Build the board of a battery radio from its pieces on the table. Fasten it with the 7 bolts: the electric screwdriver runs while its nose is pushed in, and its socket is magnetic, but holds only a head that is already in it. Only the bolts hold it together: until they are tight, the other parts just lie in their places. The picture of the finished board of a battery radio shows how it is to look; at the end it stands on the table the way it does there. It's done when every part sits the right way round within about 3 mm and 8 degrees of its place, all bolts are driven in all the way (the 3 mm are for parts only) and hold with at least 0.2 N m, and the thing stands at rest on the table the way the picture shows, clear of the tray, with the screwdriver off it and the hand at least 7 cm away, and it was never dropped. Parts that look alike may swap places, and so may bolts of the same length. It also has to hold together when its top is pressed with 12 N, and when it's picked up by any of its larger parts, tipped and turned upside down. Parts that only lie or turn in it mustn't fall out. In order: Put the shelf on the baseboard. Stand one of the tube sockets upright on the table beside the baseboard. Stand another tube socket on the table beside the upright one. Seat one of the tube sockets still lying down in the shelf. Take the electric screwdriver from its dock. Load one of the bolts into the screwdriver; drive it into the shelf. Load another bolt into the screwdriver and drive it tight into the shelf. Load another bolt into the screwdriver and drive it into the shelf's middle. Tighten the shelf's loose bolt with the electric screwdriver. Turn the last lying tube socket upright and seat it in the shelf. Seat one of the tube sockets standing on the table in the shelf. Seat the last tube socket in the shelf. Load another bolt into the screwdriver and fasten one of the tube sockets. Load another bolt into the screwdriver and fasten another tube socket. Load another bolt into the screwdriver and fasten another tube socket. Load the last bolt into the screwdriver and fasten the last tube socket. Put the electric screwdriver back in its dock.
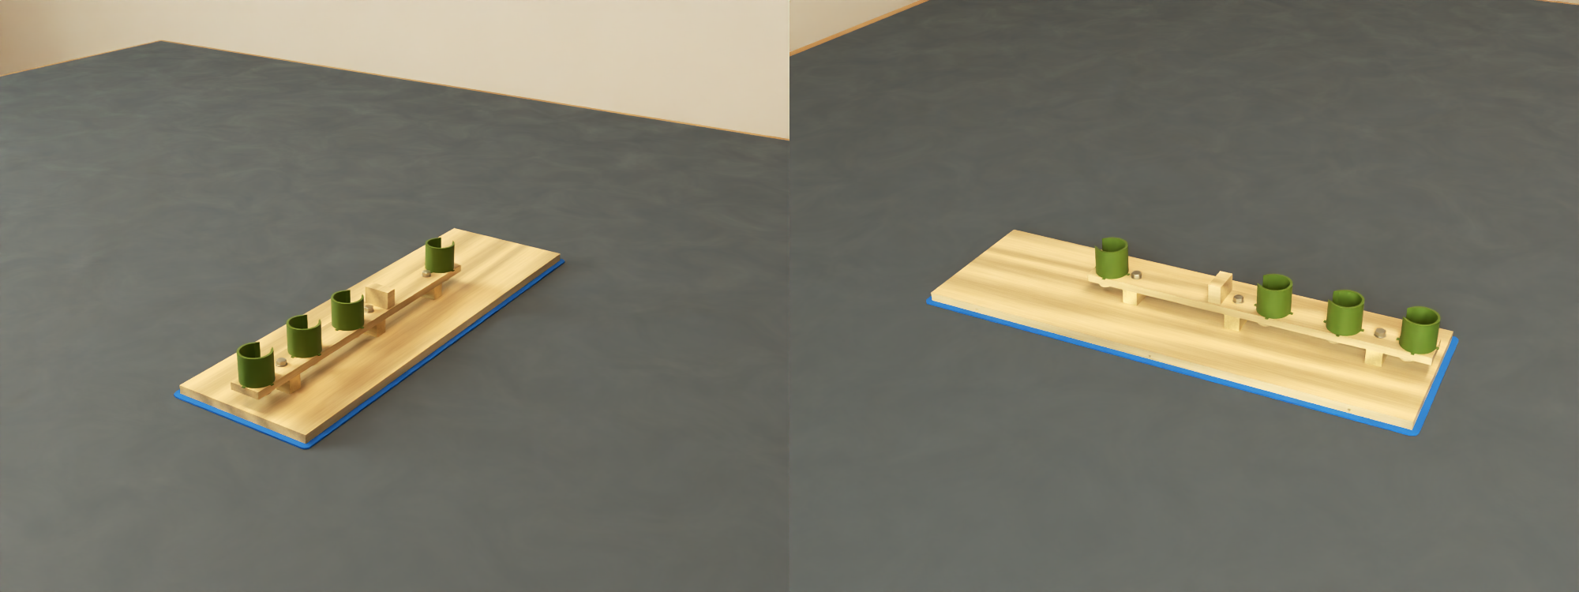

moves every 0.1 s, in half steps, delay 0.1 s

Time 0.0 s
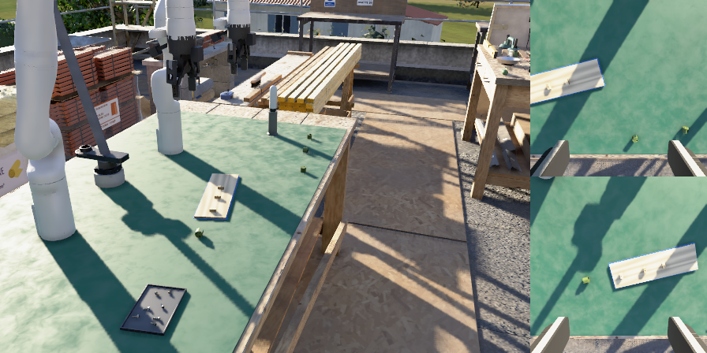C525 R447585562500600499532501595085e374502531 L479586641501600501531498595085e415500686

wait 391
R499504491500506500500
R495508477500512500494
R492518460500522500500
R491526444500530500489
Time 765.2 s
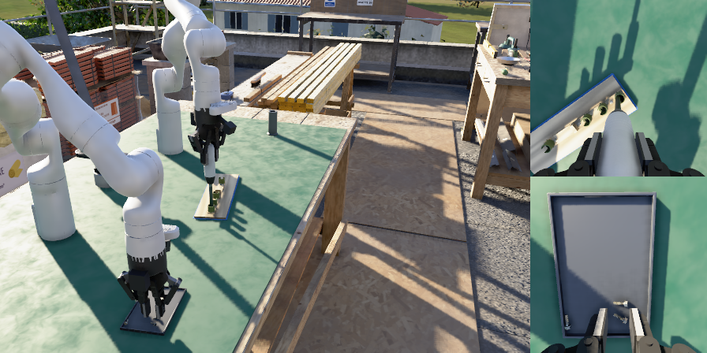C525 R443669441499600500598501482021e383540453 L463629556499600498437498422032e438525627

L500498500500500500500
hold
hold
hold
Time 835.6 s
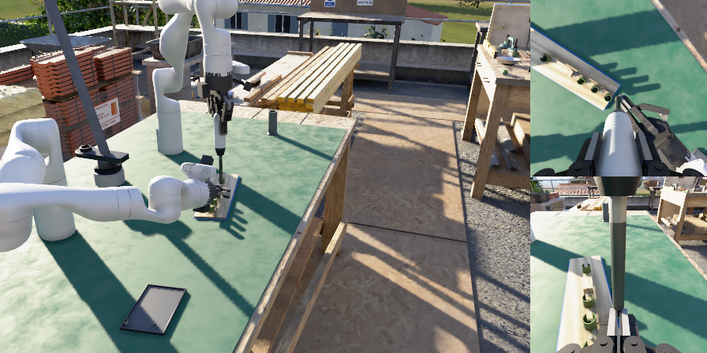C525 R469650548528536589595501470002e385606430 L471605553501600497549497413032e435527623

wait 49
R500500500500500500504
hold
hold
L502498501
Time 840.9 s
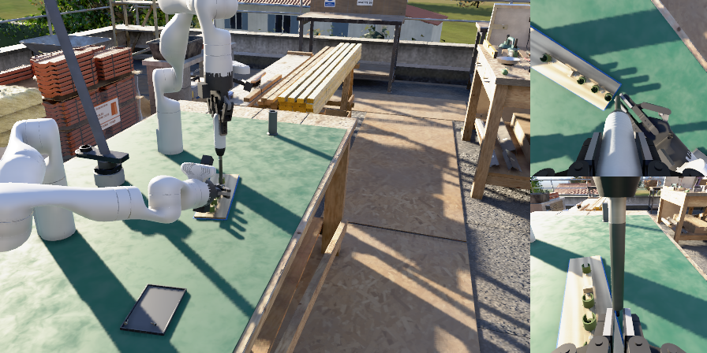C525 R469650548528536589595501470010e385606430 L471606553501600497549497413032e435527623

hold
R499500496
R496502488
R494502475 L500494500
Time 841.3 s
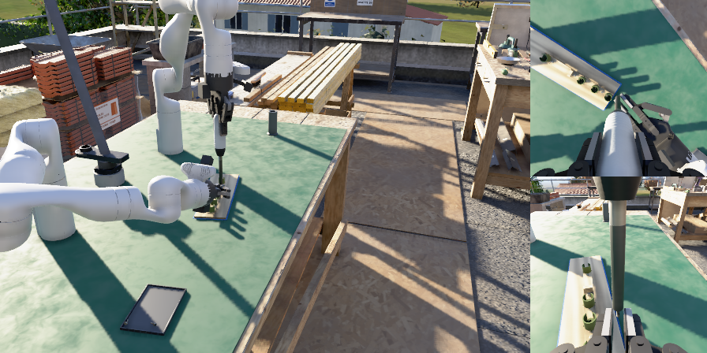C525 R468650547528536589595501470010e384606430 L471606553501600497549497413032e435527623

R491502465 L499490504
R487500456493504502500 L491494514
R484500453485508506500 L485502527
R485498449475512511500 L476520540501500498500
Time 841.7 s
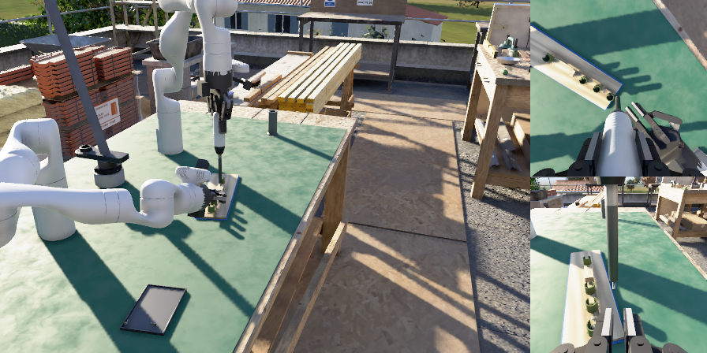C525 R466650538530541586594501467010e377600428 L469605556501600497549497413032e433524626

R489500450466516514500 L471534549
R491500451458520518500 L473546548
R491502453457522522500 L480548540
R490500454456522523500 L487542527503500499500
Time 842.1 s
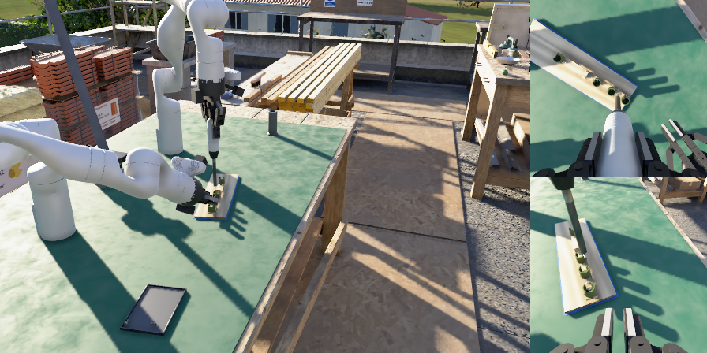C525 R464650528533566567589502454010e376564436 L464615565502600497549497413032e428517634

R487498451456524525500 L493534515
R487496451454524529500 L498524506
R487498449456524532500 L501518503
R489498452458524532500 L500508500
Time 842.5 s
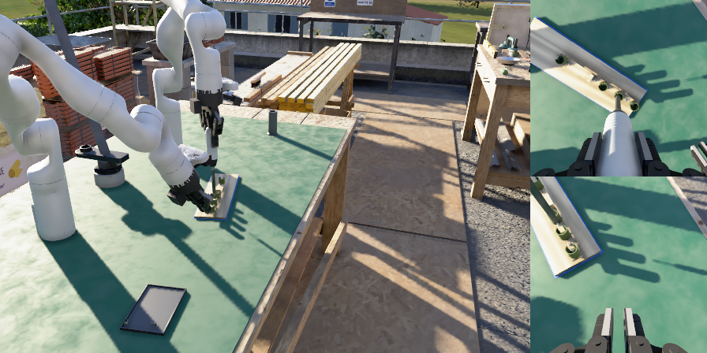C525 R461650517526589537579503438010e383529463 L463621567502600498549497413032e428517634

R487500451460524533500e552426627
R487498451461524535500 L500498500
R485500449462524538500
R485498444467526535500
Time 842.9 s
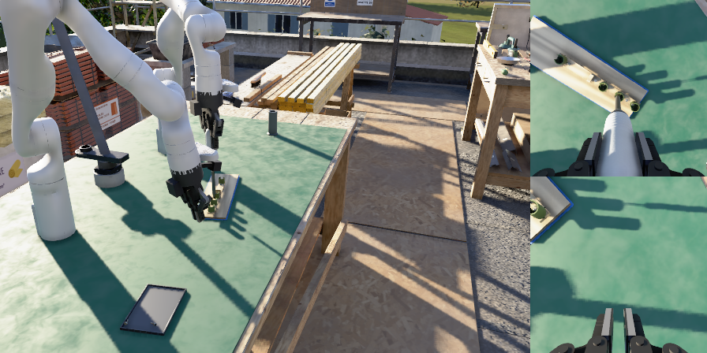C525 R458649507506599508565502424010e395518486 L463621567502600498549497413032e428517634

R481498437472532533500
R477498425480540527500
R475500416489546522500
R473502403495552515500
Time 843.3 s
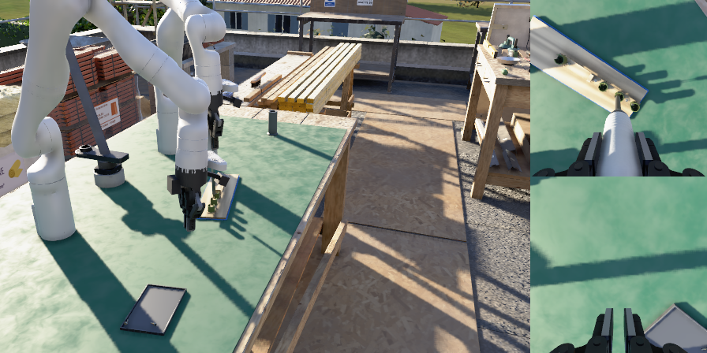C525 R453648491487599495541501409010e403520491 L463621567502600498549497413032e428517634

R475500399497554508500
R474502394499556504500
R475504397499556502500
R477510399500556500500e487522451
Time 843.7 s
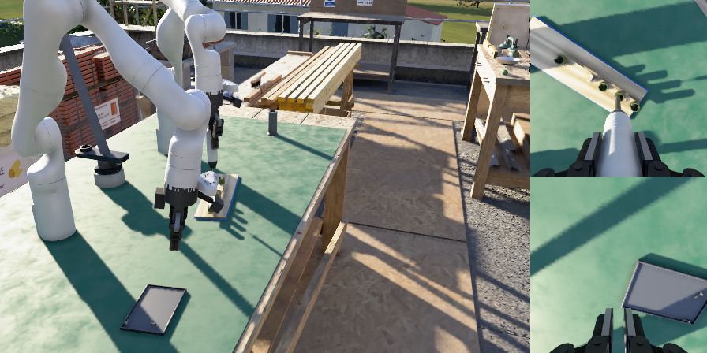C525 R448648470482598501501501400010e401523483 L463621567502600498549497413032e428517634

R479518404500556500500
R478530408500556500500
R480540415500554500500
R479548425500548500500
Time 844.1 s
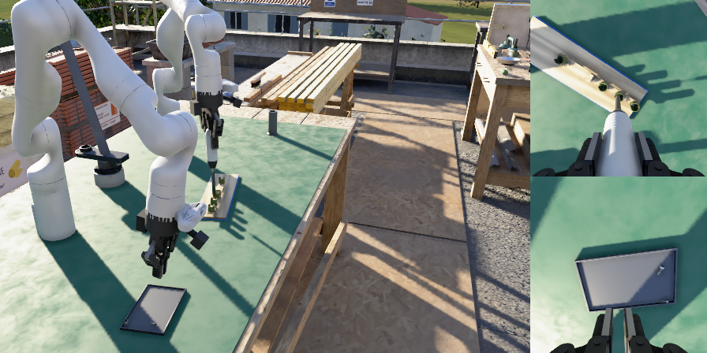C525 R443654451484598508460501408010e400529473 L463621567502600498549497413032e428517634

R484552440500540500500
R489550458498526499500
R493544477498514499500
R499532489498506499500
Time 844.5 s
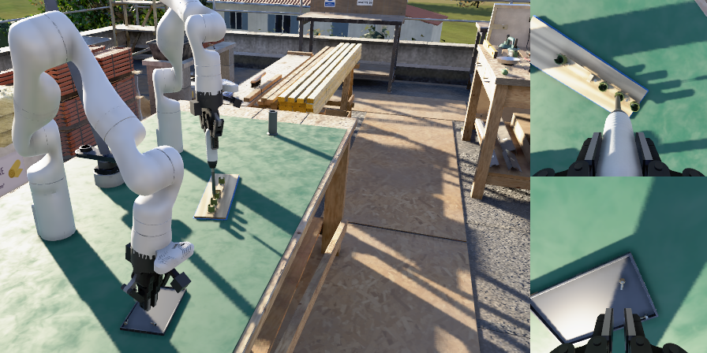C525 R441665441486598511442501419010e401537465 L463621567502600498549497413032e428517634

R501522496
R502512501
R500504500
R499502502500500500500
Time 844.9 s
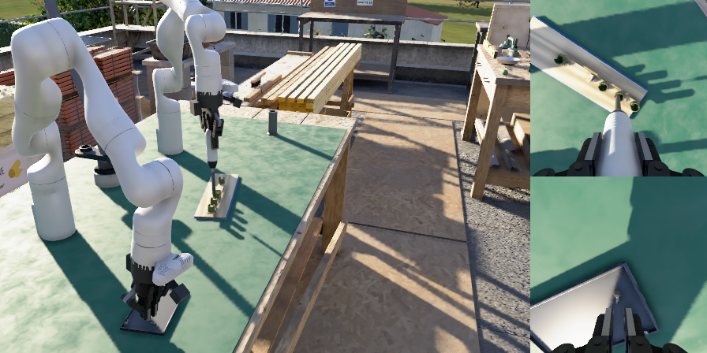C525 R441668441486598511441501419010e402538464 L463621567502600498549497413032e428517634

R500500500
hold
hold
hold
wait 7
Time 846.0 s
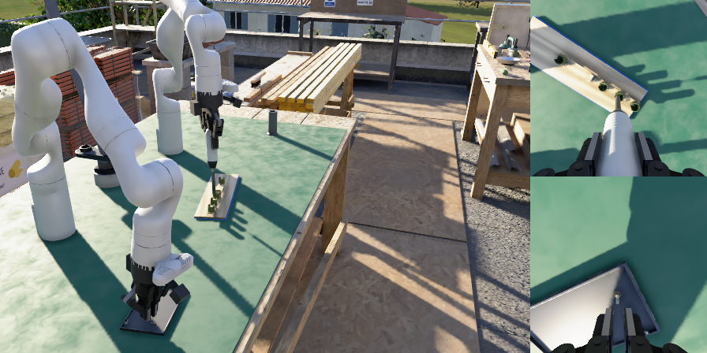C525 R441668441486598511441501419010e402538464 L463621567502600498549497413032e428517634

hold
hold
hold
hold
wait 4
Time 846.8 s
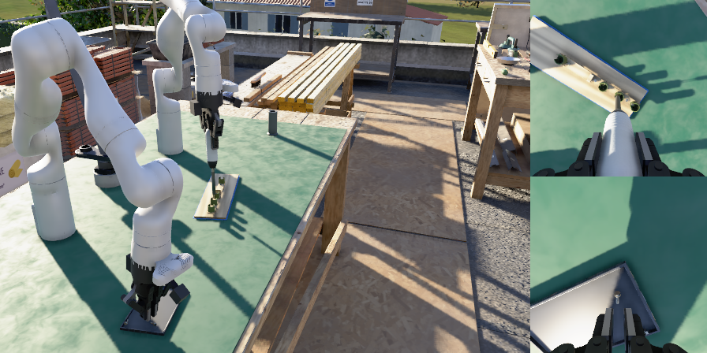C525 R441668441486598511441501419010e402538464 L463621567502600498549497413032e428517634

hold
hold
hold
hold
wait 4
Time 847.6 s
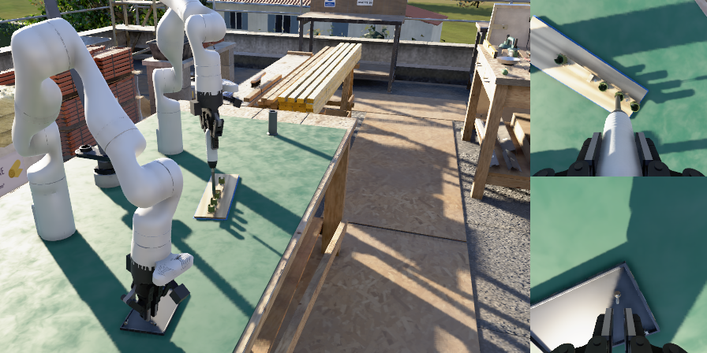C525 R441668441486598511441501419010e402538464 L463621567502600498549497413032e428517634

hold
hold
hold
hold
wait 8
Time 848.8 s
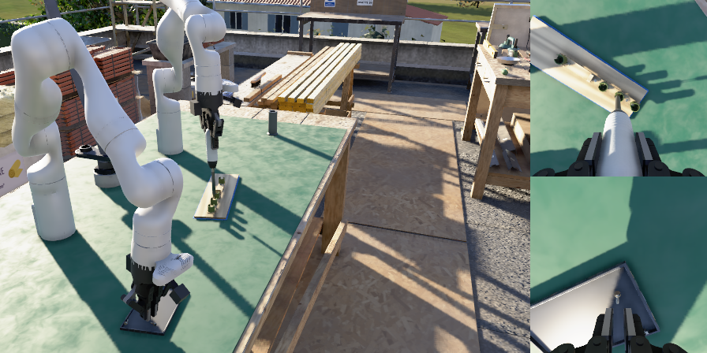C525 R441668441486598511441501419010e402538464 L463621567502600498549497413032e428517634

hold
hold
hold
hold
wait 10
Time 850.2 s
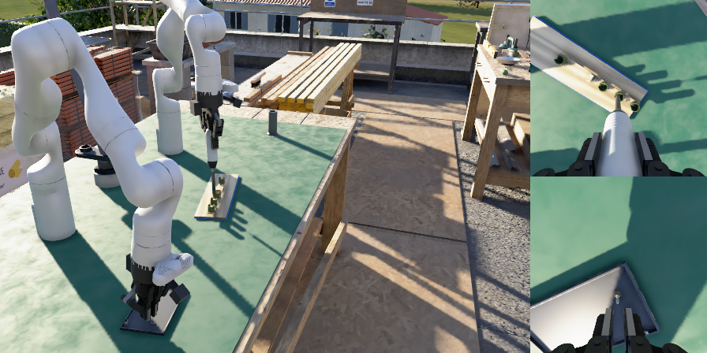C525 R441668441486598511441501419010e402538464 L463621567502600498549497413032e428517634

hold
hold
hold
hold
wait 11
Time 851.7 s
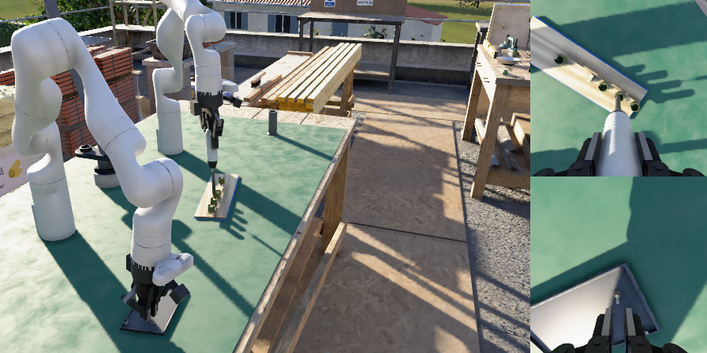C525 R441668441486598511441501419010e402538464 L463621567502600498549497413032e428517634

hold
hold
hold
hold
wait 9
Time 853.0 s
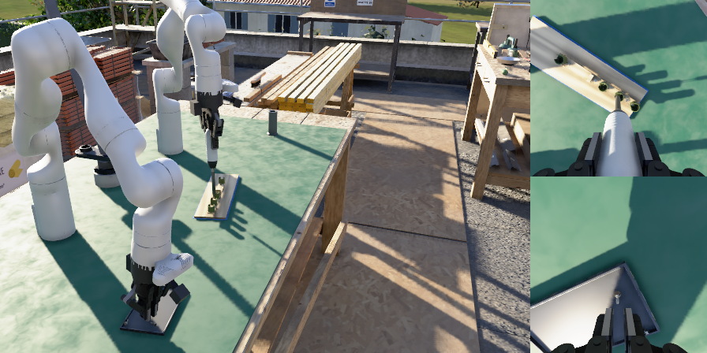C525 R441668441486598511441501419010e402538464 L463621567502600498549497413032e428517634

L498500499
L497502501
L497504501
L500504500
L500504500
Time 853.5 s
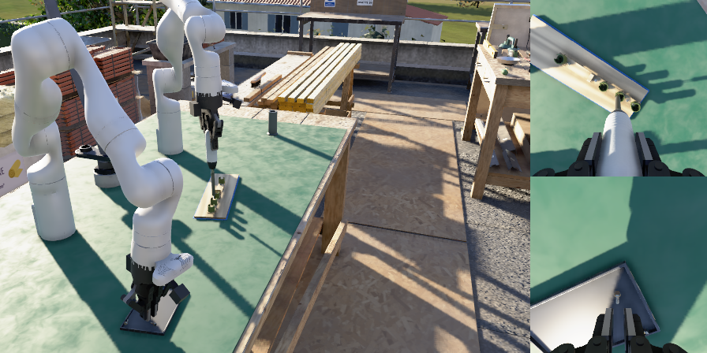C525 R441668441486598511441501419010e402538464 L463622567502600498549497413032e428517634

L500506500
L500506500
L500504500
L499506502
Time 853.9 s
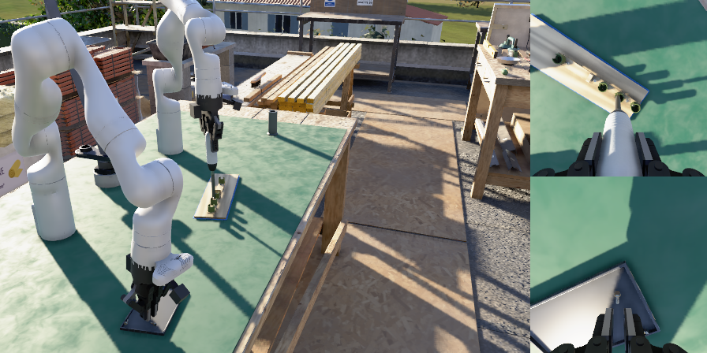C525 R441668441486598511441501419010e402538464 L463624567502600498549497413032e428518633

L500506500
hold
hold
hold
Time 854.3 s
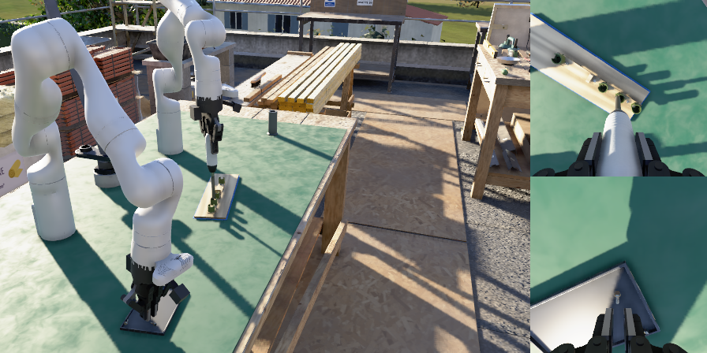C525 R441668441486598511441501419010e402538464 L463625567502600498549497413032e428518633

hold
hold
hold
hold
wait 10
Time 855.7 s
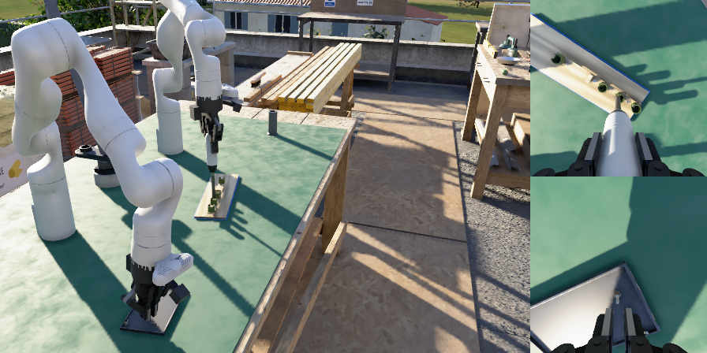C525 R441668441486598511441501419010e402538464 L463625567502600498549497413032e428518633

hold
hold
hold
hold
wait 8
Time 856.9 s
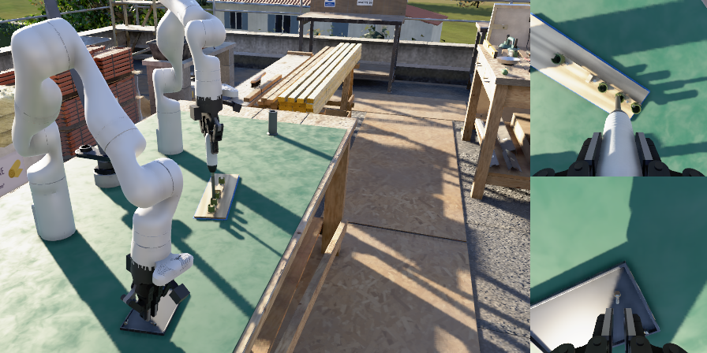C525 R441668441486598511441501419010e402538464 L463625567502600498549497413032e428518633

hold
hold
hold
hold
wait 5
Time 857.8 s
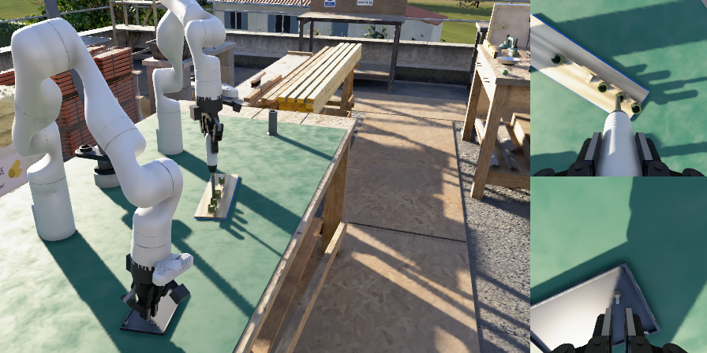C525 R441668441486598511441501419010e402538464 L463625567502600498549497413032e428518633

hold
hold
hold
hold
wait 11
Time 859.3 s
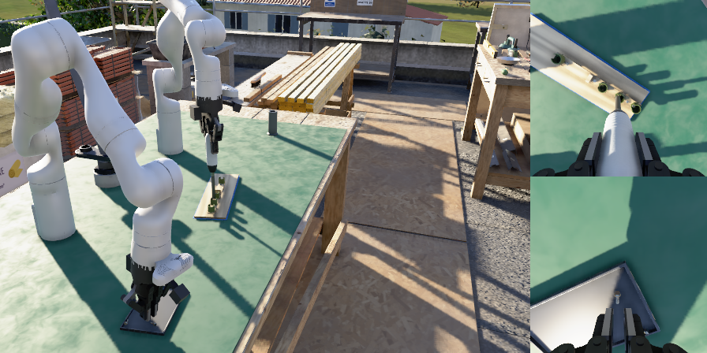C525 R441668441486598511441501419010e402538464 L463625567502600498549497413032e428518633

hold
hold
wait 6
L500500500
L500502500
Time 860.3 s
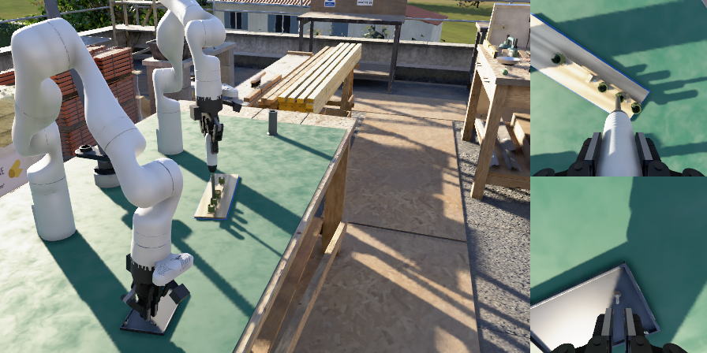C525 R441668441486598511441501419010e402538464 L463625567502600498549497413032e428518633

L500504500
L502506501
L502504501
hold
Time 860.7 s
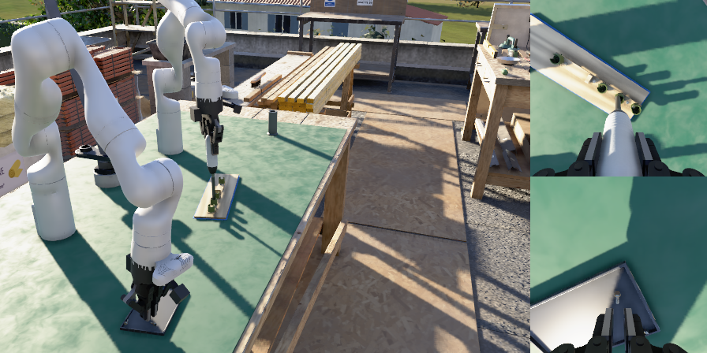C525 R441668441486598511441501419010e402538464 L463626567502600498549497413032e428518632

hold
hold
hold
hold
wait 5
